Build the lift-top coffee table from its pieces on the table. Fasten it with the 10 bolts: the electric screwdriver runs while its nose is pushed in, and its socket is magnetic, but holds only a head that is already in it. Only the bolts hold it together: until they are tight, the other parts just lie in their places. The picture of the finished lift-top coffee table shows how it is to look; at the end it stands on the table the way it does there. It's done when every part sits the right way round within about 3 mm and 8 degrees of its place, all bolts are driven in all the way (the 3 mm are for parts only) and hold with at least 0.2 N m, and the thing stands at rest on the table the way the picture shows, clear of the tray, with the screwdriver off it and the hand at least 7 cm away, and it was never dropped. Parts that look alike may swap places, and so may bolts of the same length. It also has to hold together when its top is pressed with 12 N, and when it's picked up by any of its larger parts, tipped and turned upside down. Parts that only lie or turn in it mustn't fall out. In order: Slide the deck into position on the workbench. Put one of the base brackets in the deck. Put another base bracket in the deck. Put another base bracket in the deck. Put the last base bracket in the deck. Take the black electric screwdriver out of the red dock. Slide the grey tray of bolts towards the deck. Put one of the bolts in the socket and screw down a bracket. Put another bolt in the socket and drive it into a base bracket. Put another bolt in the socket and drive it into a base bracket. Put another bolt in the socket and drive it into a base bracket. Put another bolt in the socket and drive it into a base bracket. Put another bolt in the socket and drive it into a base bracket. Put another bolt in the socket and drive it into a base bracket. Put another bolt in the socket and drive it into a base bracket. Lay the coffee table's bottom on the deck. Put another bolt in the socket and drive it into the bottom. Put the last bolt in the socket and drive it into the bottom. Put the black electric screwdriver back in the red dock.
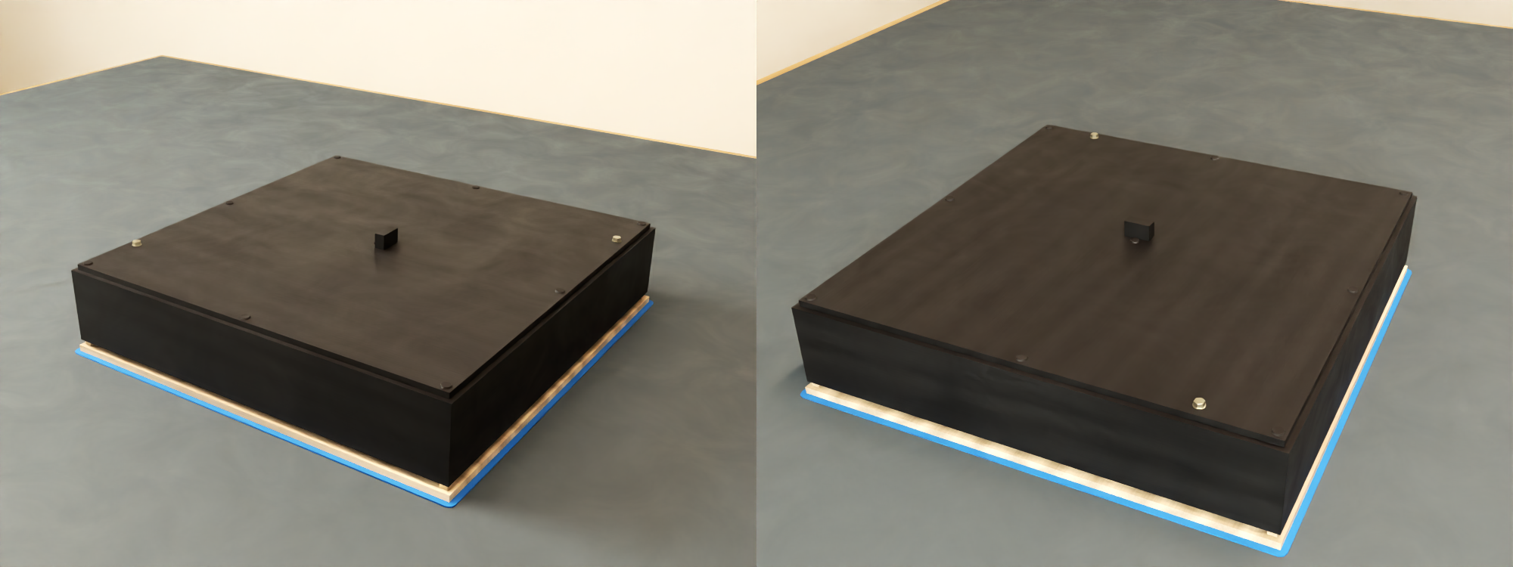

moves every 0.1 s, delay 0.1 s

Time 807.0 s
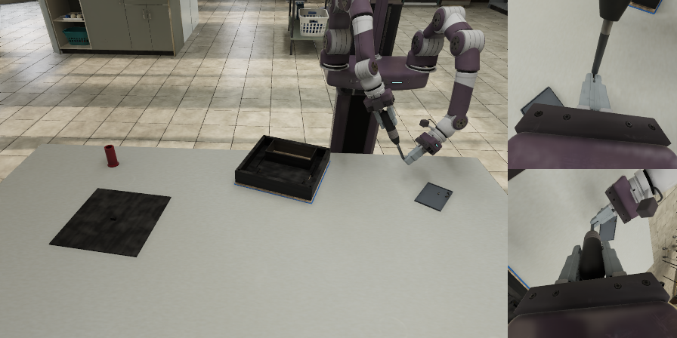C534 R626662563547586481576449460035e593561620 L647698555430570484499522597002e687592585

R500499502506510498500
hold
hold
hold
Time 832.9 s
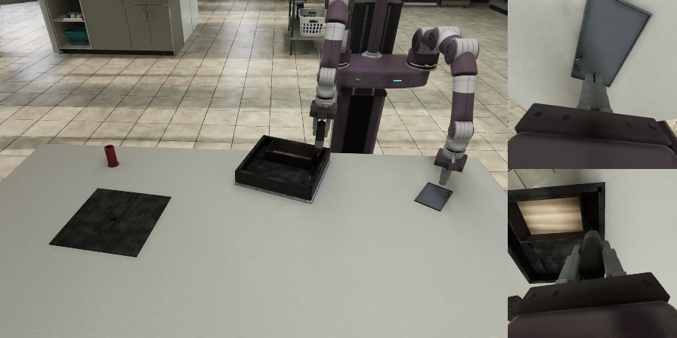C534 R563673571499600501596501472035e575559610 L677708534506599509416501555002e677595572

R500462501
R500462501
R501469501
R501480501
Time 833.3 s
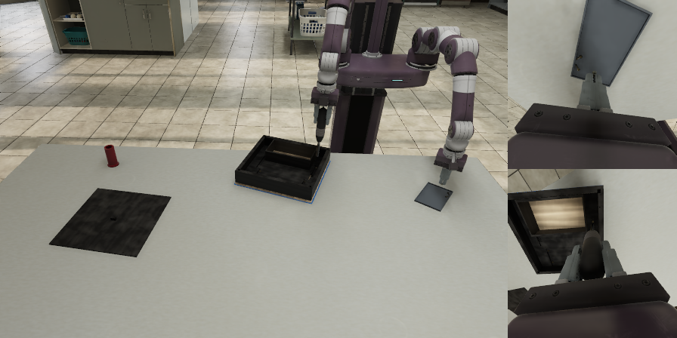C534 R563661571499600501596501472035e577552616 L677708534506599509416501555002e677595572

hold
hold
hold
hold
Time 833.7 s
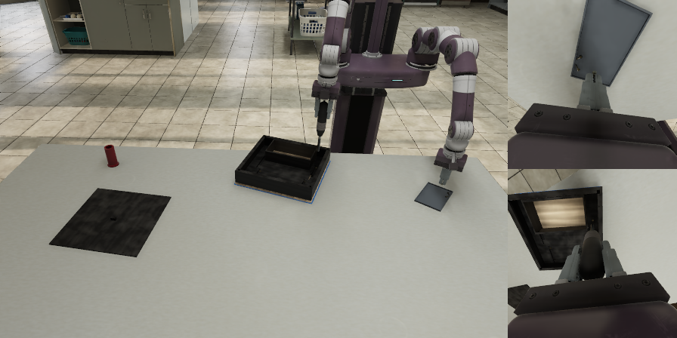C534 R564656571499600501596501472035e577550618 L677708534506599508416501555002e677595572

hold
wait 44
R505498500499501499500 L498500503500503503500
R511500497498502497500 L494501506499506506500
R524502493496504495500 L487503511498512511500
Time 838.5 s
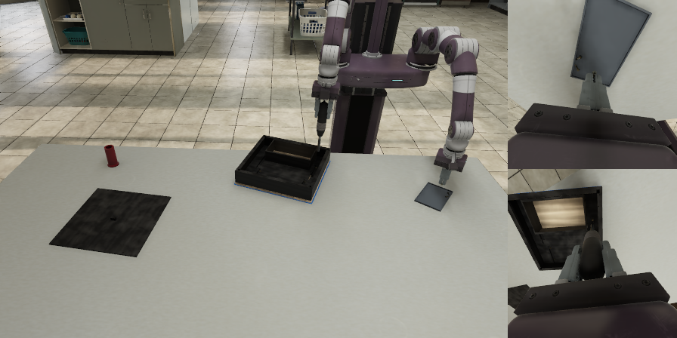C534 R564656570499600501596501472035e578550618 L677708535505600508417500556002e677595572

R537505489495507492500 L479505517497518517500
R547504488495508489500 L474504520495523522500
R553503487495509487500 L472502522491526525500
R552502489496508487500 L472497521487527526500
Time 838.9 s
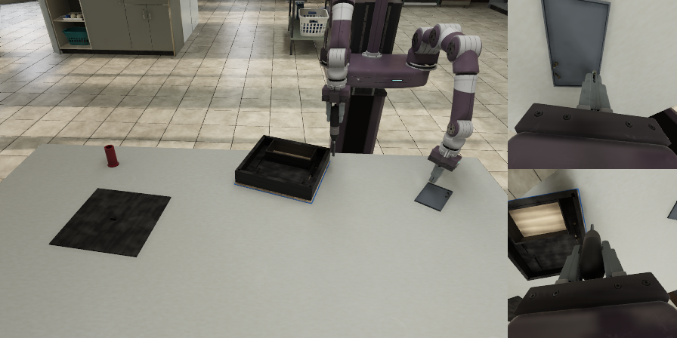C534 R578659566510599495593489464035e581551616 L669710541486599505435487574002e679593573

R551502491498508487500 L472493521484528527500
R550500493499507487500 L474489519480526525500
R554499495500507485500 L476487517477525524500
R555498497501507485500 L480487515477521521500
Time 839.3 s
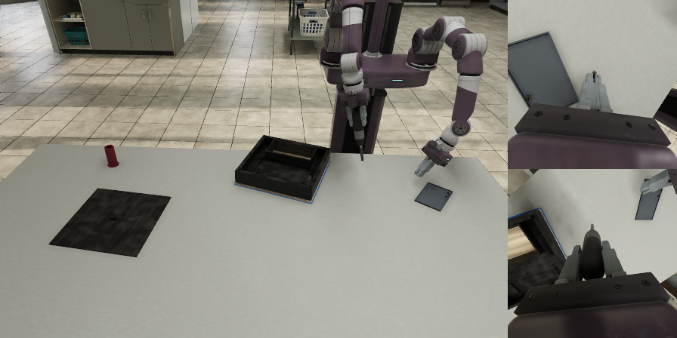C534 R599661561526596489584472454035e586553614 L658708549453588497473489596002e685592577

R554497498502507485500e513512498 L484489511480516517500
R545498499502505487500 L489493508486510512500
R531496501502503490500 L494498505492506507500
R518495501501502494500 L496500503
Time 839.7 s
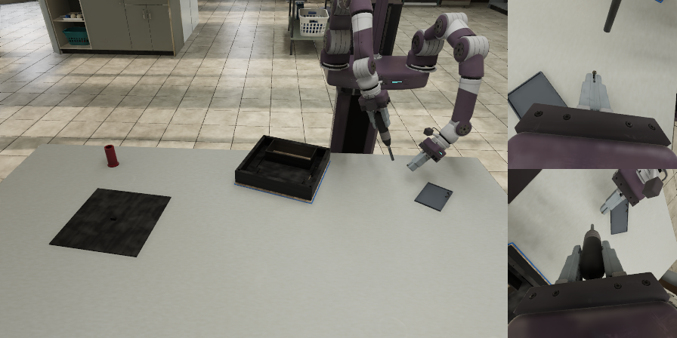C534 R622661560544589488572457446035e592558613 L651704554432572488497513599002e690597581

hold
R502498502
hold
hold
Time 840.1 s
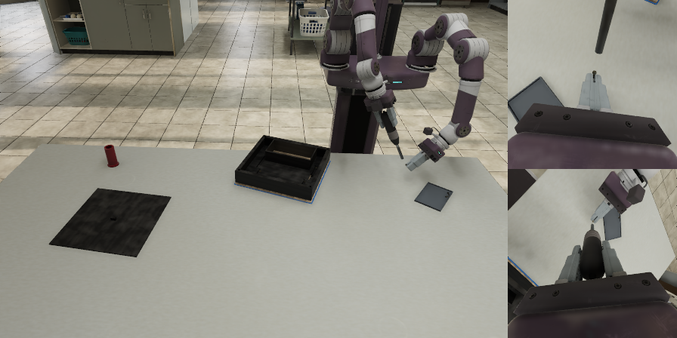C534 R625660560547587489570455444035e593558613 L651705554430571488499515599002e690597581

R499498501500500499500
hold
hold
R500498501
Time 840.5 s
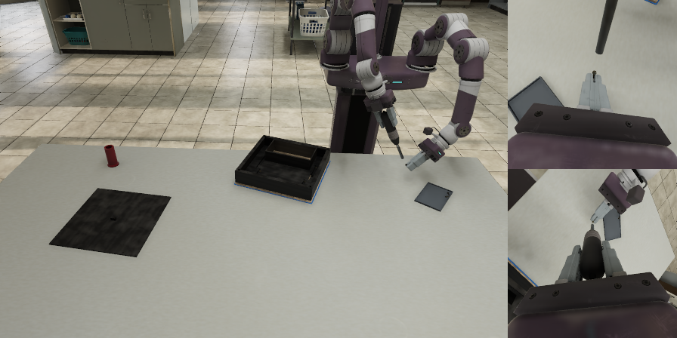C534 R625660560548587489570455444035e593558613 L651705554430571488498515599002e690597581

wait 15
L499498501
L496495501
L494492502
L492489502
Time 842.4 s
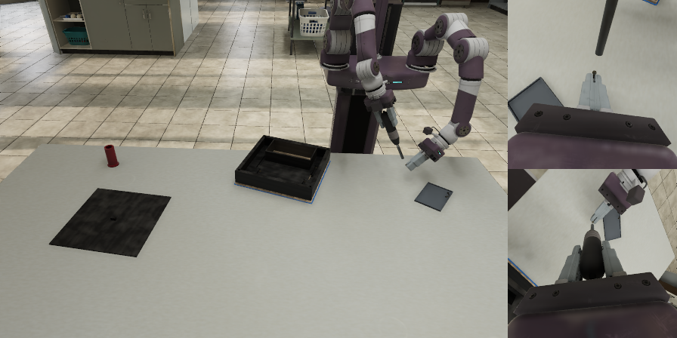C534 R625660560548587489570455444035e593558613 L650704554430571488498515599002e689597581

L492488502
L493489502
L494491502
L497493502
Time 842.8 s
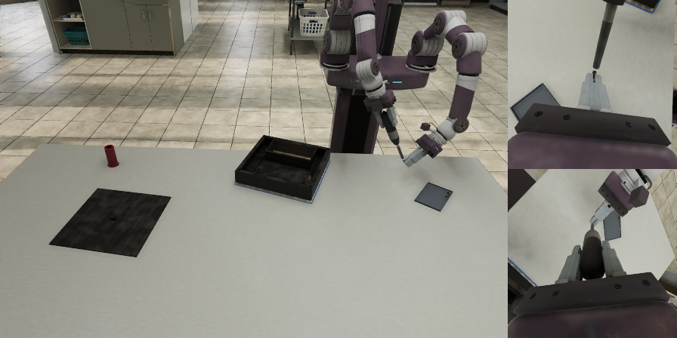C534 R625660560548587489570455444035e593558613 L647700555431571488498515599002e687592582

L499496501
hold
hold
hold
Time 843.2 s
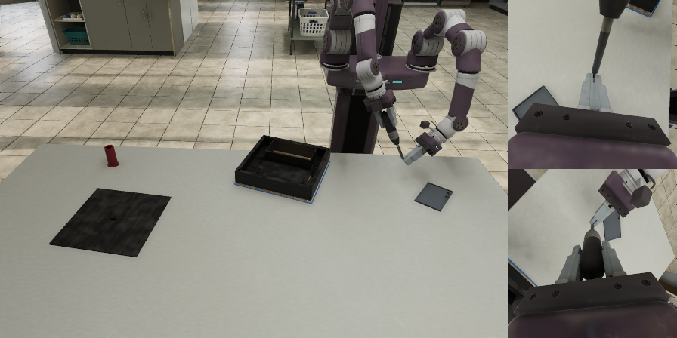C534 R625660560548587489570455444035e593558613 L646698555430571488499515599002e686591582

hold
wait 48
R500498501497495501500
R500498501493488501500
R500499500491484502500
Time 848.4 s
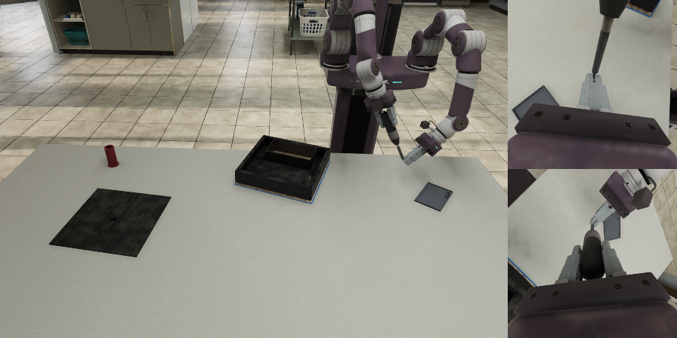C534 R625660560547587489573454449035e593558613 L646698555430571488499515599002e686591582

R499499500491483502500
R500499500491483502500
R500499501490483502500
R501498502490484502500
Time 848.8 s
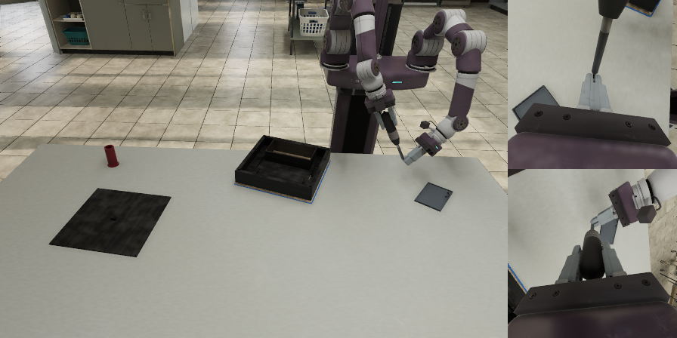C534 R625660560548587489584451475035e593559613 L646698555431571488498515599002e686591582

R501498502490484502500
R500499502491483502500
R499499502491483502500
R499499502491484502500
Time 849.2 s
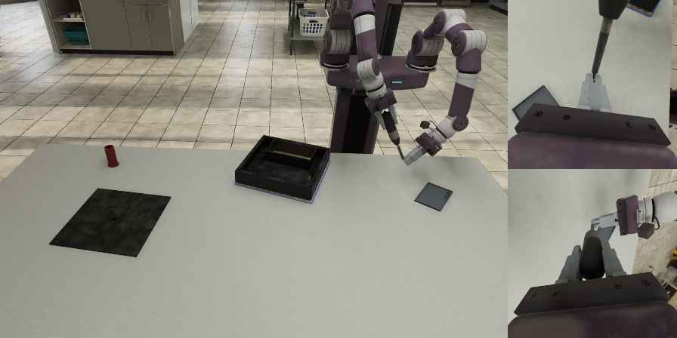C534 R625660560547587489588453502035e593560614 L646698555431571488498515599002e687591582

R499499501491484502500
R499499500491483502500
R500499500491483502500
R501498500490483503500
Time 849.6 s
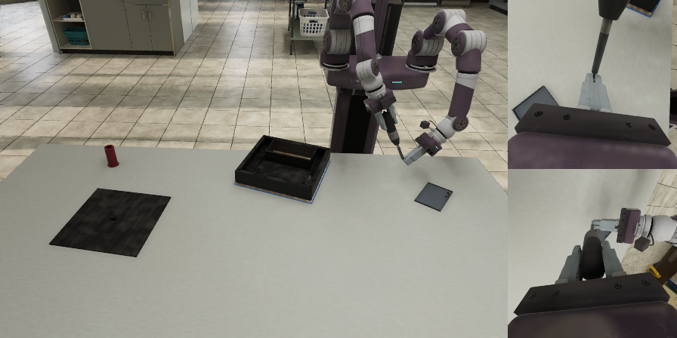C534 R625661560547587489585457530035e592561615 L646698555430571488498515599002e686591582

R501498501490484503500
R500498501490484502500
R500499502491484502500
R500498501491484502500
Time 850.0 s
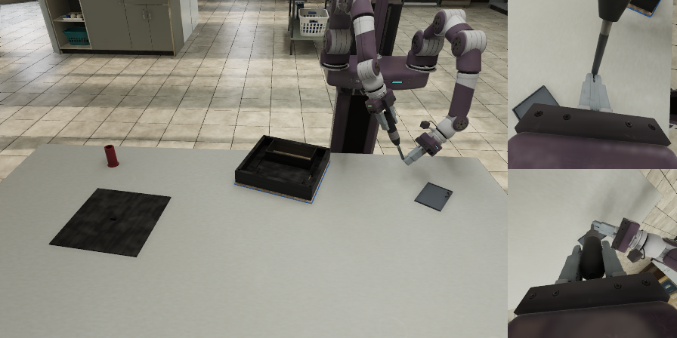C534 R626661560547587488577466554035e593562616 L646698555430571488498515599002e687591582

R500499501490483502500
R500499501490483502500
R500498501490484502500
R500498501491484502500
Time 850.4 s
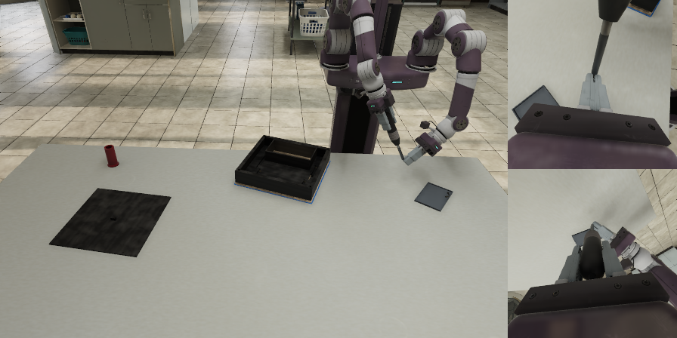C534 R626661560547587488562477575035e593563617 L646698555431571488498515599001e686591582

R500498501491484502500
R500499501490483502500
R500499501490483502500
R500499501490484502500
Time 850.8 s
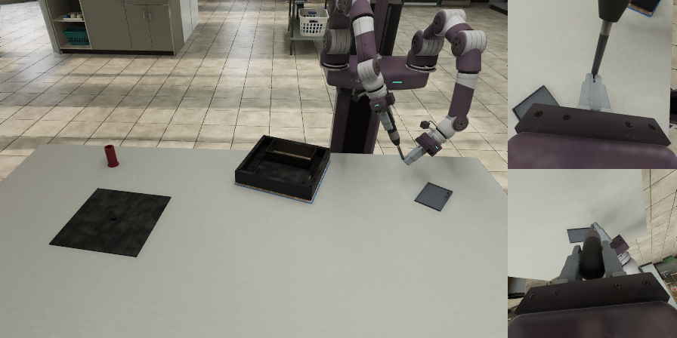C534 R626661560547587488542490590035e593564618 L646698555431571488498515599002e686591582

R500498501490484502500
R500498501490483502500
R500499501491484502500
R500499501494490501500
